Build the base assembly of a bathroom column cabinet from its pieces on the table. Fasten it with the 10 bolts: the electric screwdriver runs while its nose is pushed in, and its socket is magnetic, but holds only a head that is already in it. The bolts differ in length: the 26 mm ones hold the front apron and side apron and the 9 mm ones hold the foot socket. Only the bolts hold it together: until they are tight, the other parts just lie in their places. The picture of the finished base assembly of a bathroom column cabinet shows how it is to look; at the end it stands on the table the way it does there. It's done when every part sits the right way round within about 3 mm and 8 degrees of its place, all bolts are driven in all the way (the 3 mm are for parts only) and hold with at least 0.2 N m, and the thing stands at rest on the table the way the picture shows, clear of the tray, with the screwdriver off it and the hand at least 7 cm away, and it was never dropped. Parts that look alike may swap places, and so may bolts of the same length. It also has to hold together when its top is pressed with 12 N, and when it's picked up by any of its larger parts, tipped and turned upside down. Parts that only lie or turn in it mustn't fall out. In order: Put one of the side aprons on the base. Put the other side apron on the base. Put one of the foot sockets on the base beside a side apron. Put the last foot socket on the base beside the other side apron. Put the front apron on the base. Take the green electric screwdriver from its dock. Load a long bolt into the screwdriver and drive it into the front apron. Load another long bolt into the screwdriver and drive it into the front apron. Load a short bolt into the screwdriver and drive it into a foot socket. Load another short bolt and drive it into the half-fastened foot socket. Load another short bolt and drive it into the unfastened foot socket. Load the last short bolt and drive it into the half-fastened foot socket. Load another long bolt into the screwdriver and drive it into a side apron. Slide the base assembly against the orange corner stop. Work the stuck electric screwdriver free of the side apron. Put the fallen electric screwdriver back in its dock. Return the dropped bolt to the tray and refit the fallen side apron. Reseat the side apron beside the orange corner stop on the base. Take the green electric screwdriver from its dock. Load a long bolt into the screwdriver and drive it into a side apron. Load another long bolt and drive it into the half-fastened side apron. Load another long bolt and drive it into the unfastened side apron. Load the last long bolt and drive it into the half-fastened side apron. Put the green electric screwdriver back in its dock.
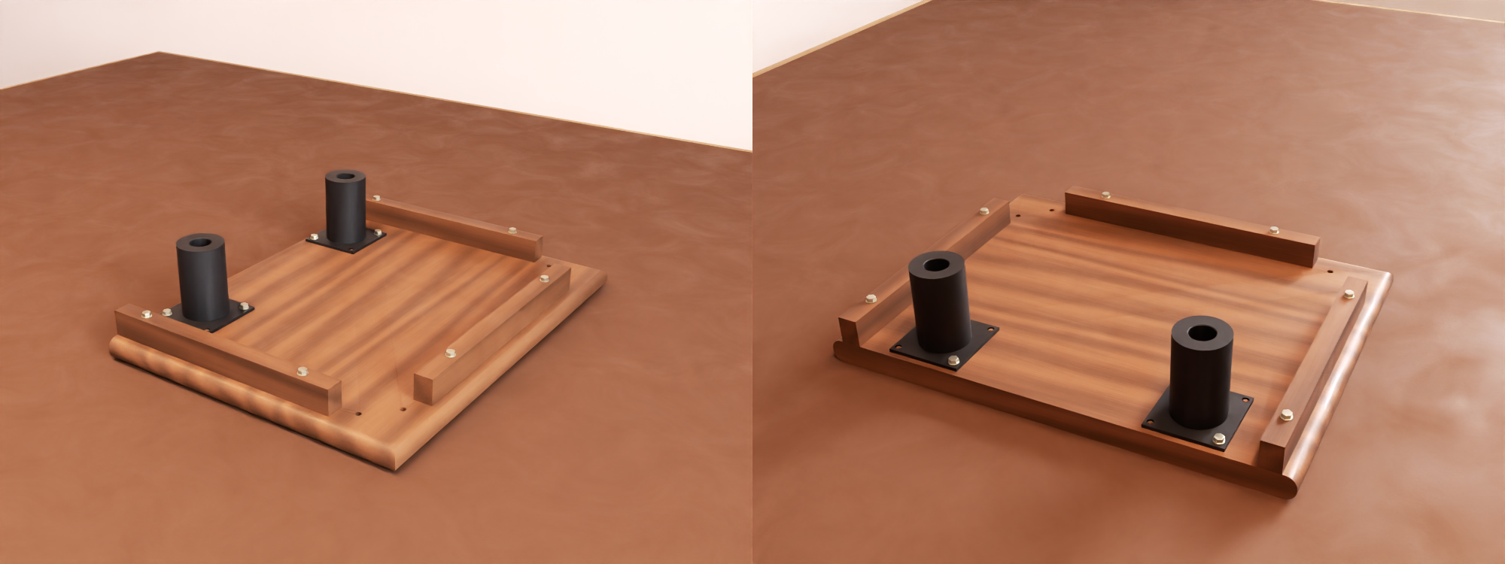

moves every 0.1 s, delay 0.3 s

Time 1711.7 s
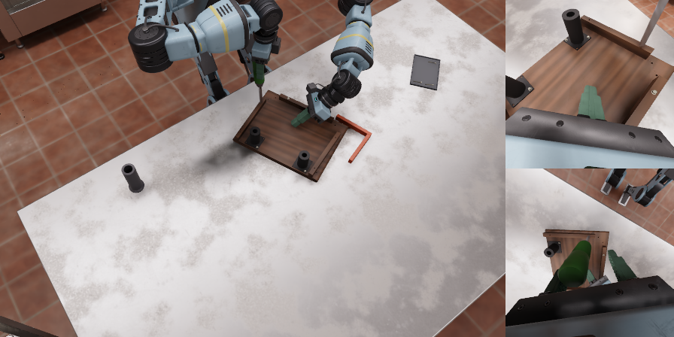C561 R511750474500600501525499597066e440699444 L537794453431569479495525597000e587739539

hold
hold
hold
hold
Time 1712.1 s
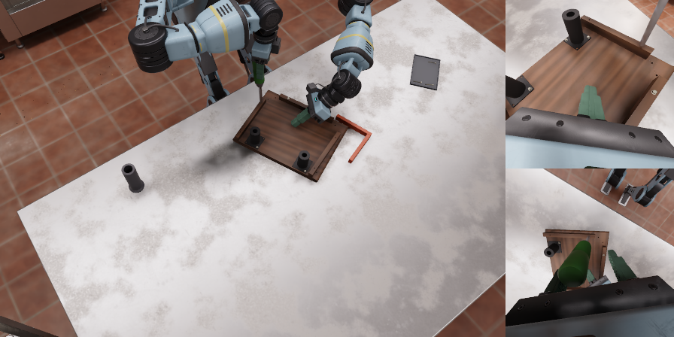C561 R511750474500600501525499597066e440699444 L537794453431569479495525597000e587739539

hold
hold
hold
hold
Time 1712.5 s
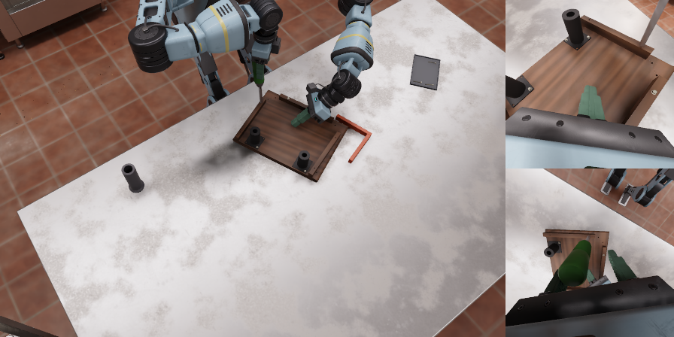C561 R511750474500600501525499597066e440699444 L537794453431569479495525597000e587739539

hold
hold
hold
hold
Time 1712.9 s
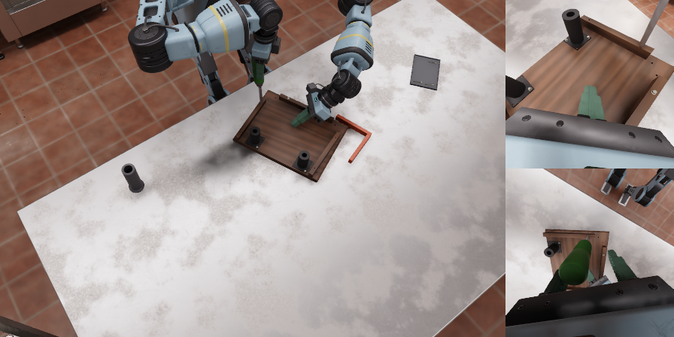C561 R511750474500600501525499597066e440699444 L537794453431569479495525597000e587739539

hold
hold
hold
hold
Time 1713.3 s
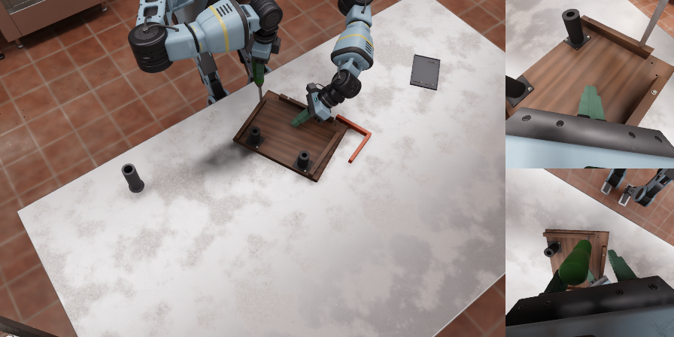C561 R511750474500600501525499597066e440699444 L537794453431569479495525597000e587739539

hold
hold
hold
hold
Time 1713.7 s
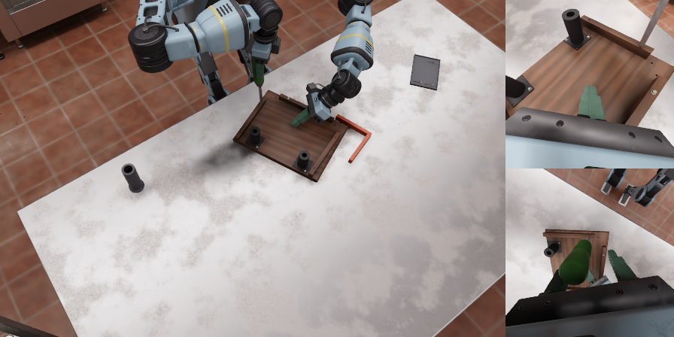C561 R511750474500600501525499597066e440699444 L537794453431569479495525597000e587739539

hold
hold
hold
hold
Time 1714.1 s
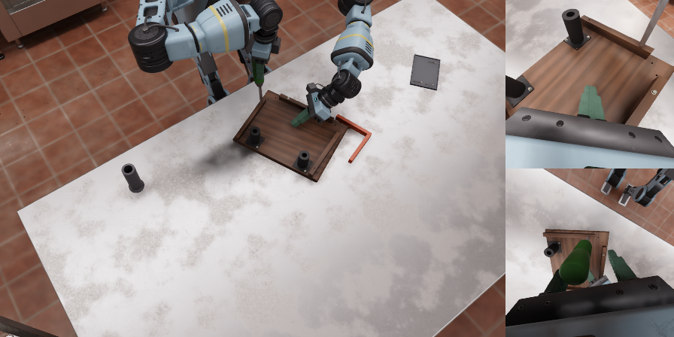C561 R511750474500600501525499597066e440699444 L537794453431569479495525597000e587739539

hold
hold
hold
hold
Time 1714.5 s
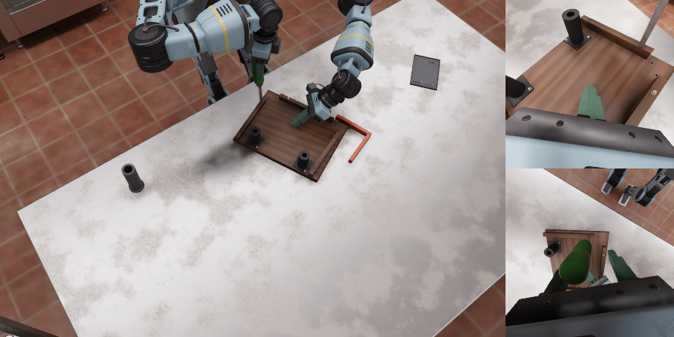C561 R511750474500600501525499597066e440699444 L537794453431569479495525597000e587739539

hold
hold
hold
hold
